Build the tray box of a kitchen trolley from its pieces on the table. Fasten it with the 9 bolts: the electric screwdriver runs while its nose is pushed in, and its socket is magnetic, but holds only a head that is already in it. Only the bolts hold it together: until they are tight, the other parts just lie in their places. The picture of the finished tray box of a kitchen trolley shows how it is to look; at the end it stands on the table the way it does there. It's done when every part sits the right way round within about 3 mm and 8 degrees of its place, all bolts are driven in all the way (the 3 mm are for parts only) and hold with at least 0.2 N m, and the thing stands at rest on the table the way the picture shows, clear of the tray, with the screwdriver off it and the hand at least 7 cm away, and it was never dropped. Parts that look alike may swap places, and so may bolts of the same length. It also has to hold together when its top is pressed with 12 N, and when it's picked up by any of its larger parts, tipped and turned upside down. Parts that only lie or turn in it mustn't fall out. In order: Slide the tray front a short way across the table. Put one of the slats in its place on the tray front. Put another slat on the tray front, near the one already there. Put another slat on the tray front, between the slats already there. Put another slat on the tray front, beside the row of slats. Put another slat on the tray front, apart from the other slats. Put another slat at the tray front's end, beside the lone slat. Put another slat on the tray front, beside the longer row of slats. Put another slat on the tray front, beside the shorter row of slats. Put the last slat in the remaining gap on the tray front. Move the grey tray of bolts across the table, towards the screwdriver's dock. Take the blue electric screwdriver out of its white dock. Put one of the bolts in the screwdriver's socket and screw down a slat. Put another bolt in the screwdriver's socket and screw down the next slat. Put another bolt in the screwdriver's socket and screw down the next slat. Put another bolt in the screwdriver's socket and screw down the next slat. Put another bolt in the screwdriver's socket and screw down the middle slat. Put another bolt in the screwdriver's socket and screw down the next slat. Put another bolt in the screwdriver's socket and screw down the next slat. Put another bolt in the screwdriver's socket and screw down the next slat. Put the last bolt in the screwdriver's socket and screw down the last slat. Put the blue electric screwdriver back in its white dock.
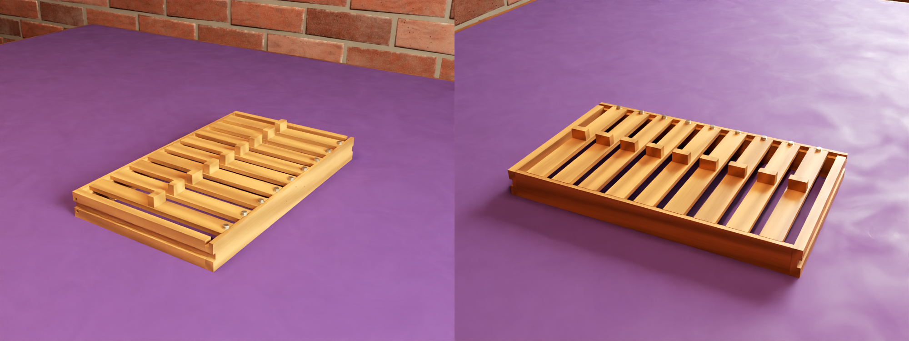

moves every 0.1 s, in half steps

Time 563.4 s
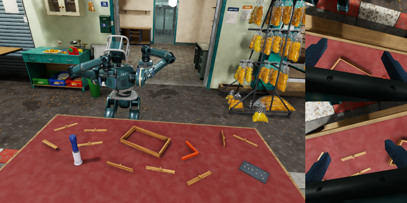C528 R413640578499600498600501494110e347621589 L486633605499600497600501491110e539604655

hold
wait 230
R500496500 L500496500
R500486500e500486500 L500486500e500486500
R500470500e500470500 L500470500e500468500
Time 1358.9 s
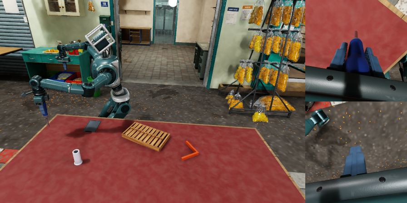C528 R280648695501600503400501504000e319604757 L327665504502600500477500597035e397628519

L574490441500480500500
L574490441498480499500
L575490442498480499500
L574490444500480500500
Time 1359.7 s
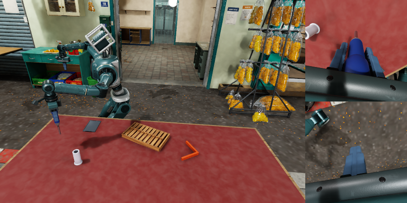C528 R280648695501600503400501504000e319604757 L359661480502600501449500586035e418628519

L572490440498478499500
L572490440498478499500
L573490443500480500500
L575488442500480500500
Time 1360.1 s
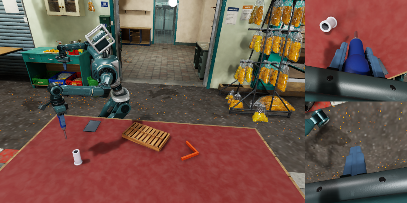C528 R280648695501600503400501504000e319604757 L375660468501600501436500577035e421628519

L577490441498480499500
L573492443498480499500
L566492446498482499500
L557490452498486499500
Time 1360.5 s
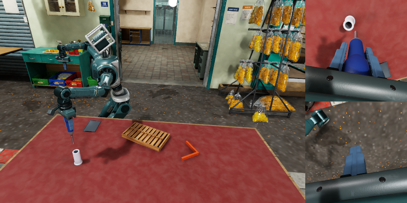C528 R280648695501600503400501504000e319604757 L391658456501600502425500566035e419626519

L541492465498490499500
L526496479498492499500
L511498491
L502498497
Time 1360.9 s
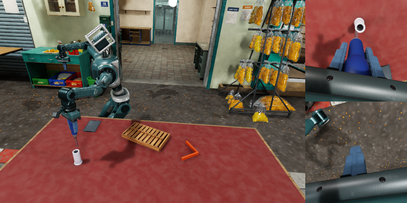C528 R280648695501600503400501504000e319604757 L397658451502600501421500562035e415623519

hold
hold
hold
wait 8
L499498502
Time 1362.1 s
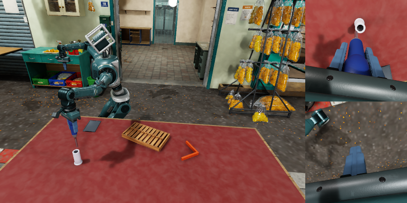C528 R280648695501600503400501504000e319604757 L397657450502600501421501562035e414623519

L496502502
L494508501
L492516502
L489522502
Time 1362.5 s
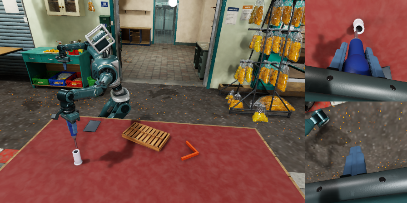C528 R280648695501600503400501504000e319604757 L396660451502600501421501562035e415624519

L486526503
L489532502500498500500
L492538502
L497546501
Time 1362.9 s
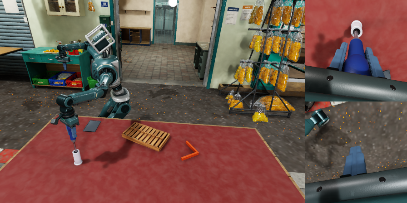C528 R280648695501600503400501504000e319604757 L393668451502600501421501561035e417627519

L499552502
L499552502
L500546500
L500536500
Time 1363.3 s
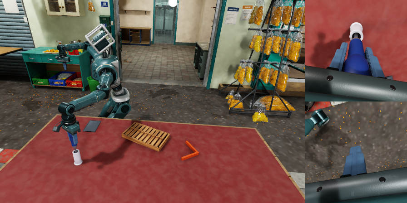C528 R280648695501600503400501504000e319604757 L393680451502600501421501561035e419631519

L500530500
L499524502
L502518501
L500512500
